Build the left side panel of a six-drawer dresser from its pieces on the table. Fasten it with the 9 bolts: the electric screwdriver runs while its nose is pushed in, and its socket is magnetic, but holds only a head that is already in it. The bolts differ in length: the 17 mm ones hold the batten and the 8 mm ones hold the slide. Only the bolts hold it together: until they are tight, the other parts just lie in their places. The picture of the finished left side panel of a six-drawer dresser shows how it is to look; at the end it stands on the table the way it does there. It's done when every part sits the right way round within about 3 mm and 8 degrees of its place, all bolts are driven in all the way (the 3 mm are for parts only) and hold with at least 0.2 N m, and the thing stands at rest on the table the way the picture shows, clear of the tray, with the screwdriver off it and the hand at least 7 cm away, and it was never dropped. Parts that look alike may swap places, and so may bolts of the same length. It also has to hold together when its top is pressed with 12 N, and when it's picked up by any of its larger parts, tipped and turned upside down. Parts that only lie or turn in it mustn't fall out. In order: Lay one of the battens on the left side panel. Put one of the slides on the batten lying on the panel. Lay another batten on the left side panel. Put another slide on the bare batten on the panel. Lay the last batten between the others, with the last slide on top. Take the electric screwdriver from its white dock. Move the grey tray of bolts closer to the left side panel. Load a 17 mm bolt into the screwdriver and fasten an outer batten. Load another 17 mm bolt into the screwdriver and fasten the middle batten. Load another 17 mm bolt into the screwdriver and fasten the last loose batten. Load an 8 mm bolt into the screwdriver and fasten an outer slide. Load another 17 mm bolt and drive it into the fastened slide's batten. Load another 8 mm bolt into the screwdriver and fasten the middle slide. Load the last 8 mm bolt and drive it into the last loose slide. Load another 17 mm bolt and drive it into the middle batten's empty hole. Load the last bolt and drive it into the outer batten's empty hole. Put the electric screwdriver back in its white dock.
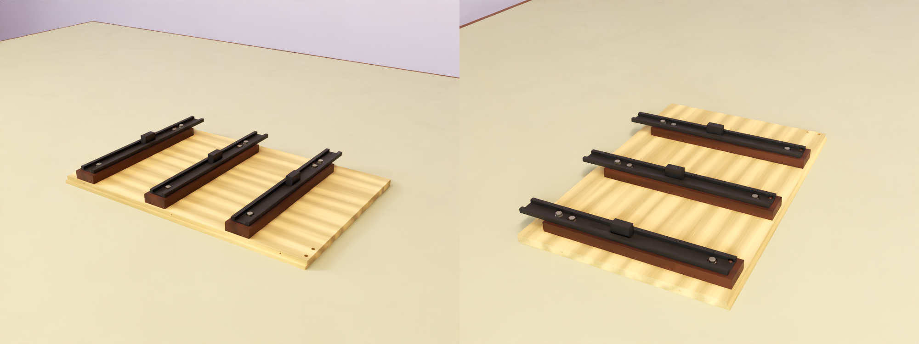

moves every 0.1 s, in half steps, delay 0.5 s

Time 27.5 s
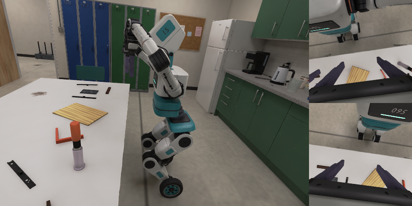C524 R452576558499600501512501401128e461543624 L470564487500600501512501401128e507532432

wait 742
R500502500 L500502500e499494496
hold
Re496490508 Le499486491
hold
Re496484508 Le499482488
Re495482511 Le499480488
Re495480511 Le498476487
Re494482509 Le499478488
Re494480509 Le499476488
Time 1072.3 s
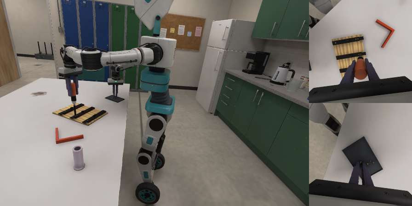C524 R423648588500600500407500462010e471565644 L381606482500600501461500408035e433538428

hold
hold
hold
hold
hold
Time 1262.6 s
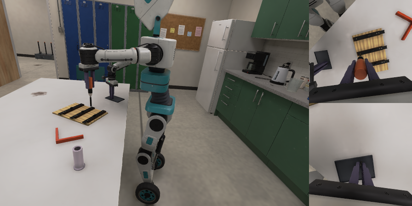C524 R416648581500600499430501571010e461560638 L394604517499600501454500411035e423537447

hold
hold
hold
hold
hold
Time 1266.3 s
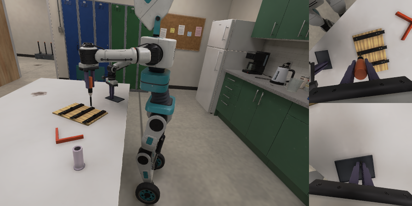C524 R416648581501600499430501571010e461560638 L394604517499600501454500411035e423537447

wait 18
L499502503
L499506503
L500506500
L500502500
L500500500
hold
hold
hold
hold
hold
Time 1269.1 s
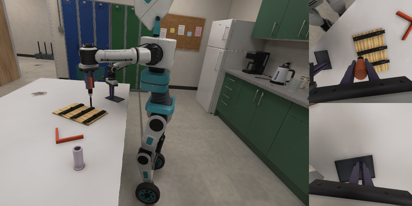C524 R416648581501600500430501571010e461560638 L394605517499600501454500411035e423538447

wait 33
R500504500500500500490 L500500500
L499502498
L499506498
L499508498
L502510499
L500510500
L500514500
L498516501
L498518501
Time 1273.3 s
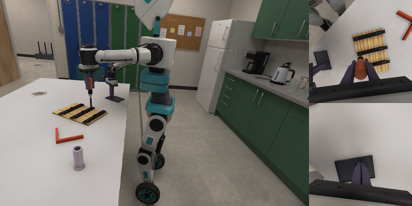C524 R416648581501600500430501571001e461560638 L394606517499600501454500411035e423538447

hold
hold
hold
hold
hold
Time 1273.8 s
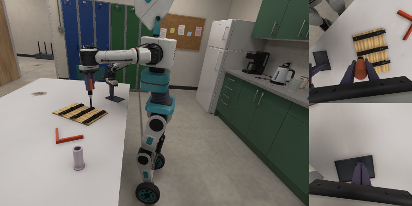C524 R416648581500600500430501571001e461560638 L394608517499600500454500411035e423539447

hold
hold
hold
hold
hold
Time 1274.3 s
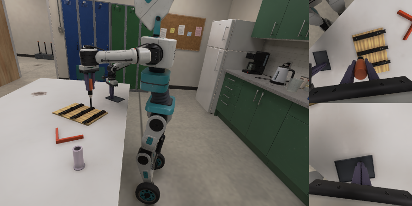C524 R416648581500600500430500571001e461560638 L394608517499600500454500411035e423539448

hold
hold
hold
hold
hold
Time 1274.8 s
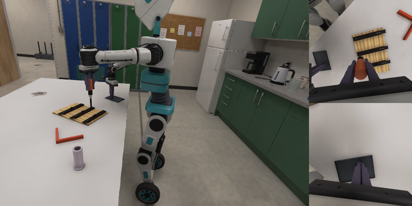C524 R416648581500600500430500571001e461560638 L394608517499600500454500411035e423539448

hold
hold
hold
hold
hold
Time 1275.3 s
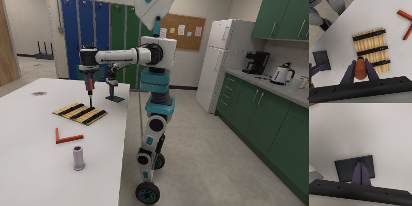C524 R416648581500600500430500571001e461560638 L394608517499600500454500411035e423539448

hold
hold
hold
hold
hold
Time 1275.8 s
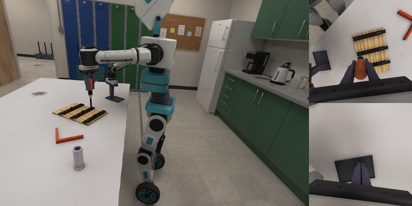C524 R416648581500600500430500571001e461560638 L394608517499600500454500411035e423539448

hold
hold
hold
hold
hold
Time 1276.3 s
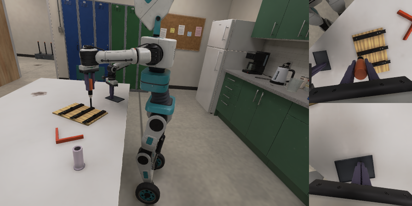C524 R416648581500600500430500571001e461560638 L394608517499600500454500411035e423539448

hold
hold
hold
hold
hold
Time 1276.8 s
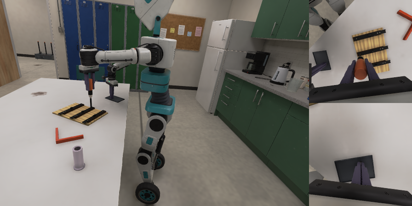C524 R416648581500600500430500571001e461560638 L394608517499600500454500411035e423539448

hold
hold
hold
L502512499
L502504499
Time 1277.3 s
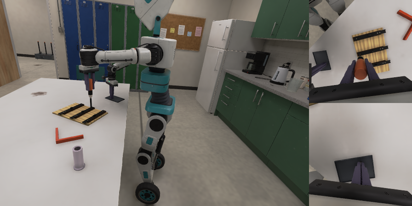C524 R416648581500600500430500571001e461560638 L394608517499600500454500411035e423539448

L503496498
Le499492498
L500506500
L500510500
L502516499
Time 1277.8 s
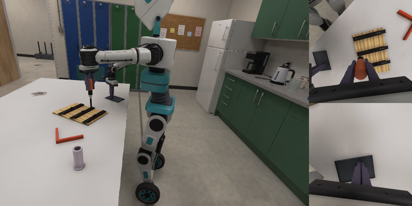C524 R416648581500600500430501571001e461560638 L394608517499600501454500411035e423539448

L502518499
L500518500
L500518500
hold
hold
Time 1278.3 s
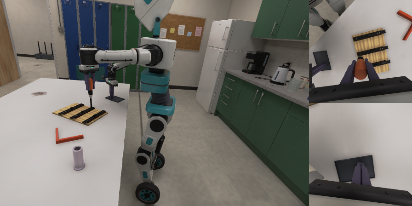C524 R416648581500600500430501571001e461561638 L394608517499600501454500411035e423538447

hold
hold
hold
hold
hold
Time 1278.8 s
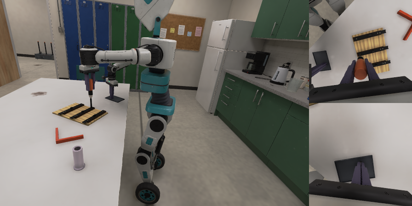C524 R416648581500600500430500571001e461561638 L394608517499600501454500411035e423539447

hold
hold
hold
hold
hold
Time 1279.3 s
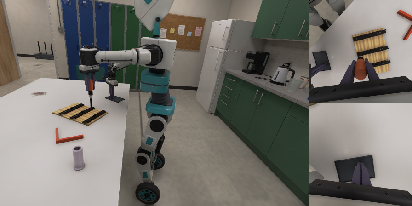C524 R416648581500600500430500571001e461561638 L394608517499600501454500411035e423539447

hold
hold
hold
hold
hold
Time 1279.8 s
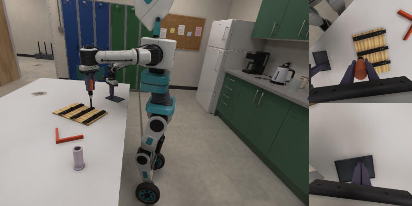C524 R416648581500600500430501571001e461561638 L394608517499600501454500411035e423539447

hold
hold
hold
hold
hold
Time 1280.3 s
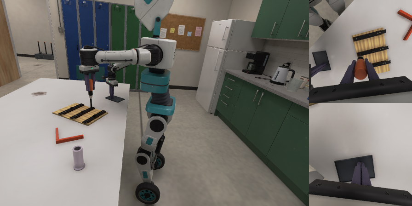C524 R416648581500600500430501571001e461561638 L394609517499600501454500411035e423539447

hold
hold
hold
hold
hold
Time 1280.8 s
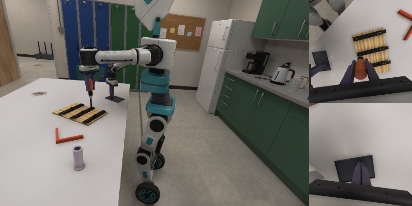C524 R416648581500600500430501571001e461561638 L394609517499600501454500411035e423539447

hold
hold
hold
R500498500
R500488500 L500510500
